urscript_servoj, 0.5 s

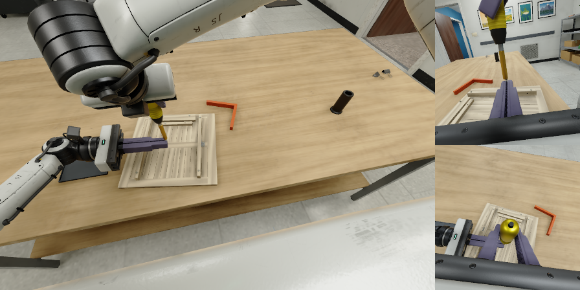R joints 115 0 -103 102 -106 80 -74, 485 67 254, 63 0 -78, -1 -100 -1, 32. L joints 35 40 -49 74 -42 66 -98, 479 78 107, 0 -99 -14, -100 0 0, 2. Torso joints 343. Base. Head -12 55. Camera 141 -15 541, 56 -12 -82, -21 -98 0
servoj([2.0147, 0.0036, -1.8038, 1.7811, -1.8500, 1.4022, -1.2992]) # right
rq_move(191) # right
servoj([0.6140, 0.7014, -0.8504, 1.2936, -0.7323, 1.1581, -1.7174]) # left
rq_move(252) # left
set_torso([0.343])
set_base([0.000, 0.000, 0.0000])
set_head([-0.2095, 0.9588])

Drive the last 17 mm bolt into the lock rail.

servoj([1.9975, 0.1602, -1.8036, 1.9038, -1.9201, 1.2227, -1.5527]) # right
rq_move(255) # right
servoj([0.6133, 0.7013, -0.8489, 1.2936, -0.7296, 1.1589, -1.7188]) # left
rq_move(255) # left
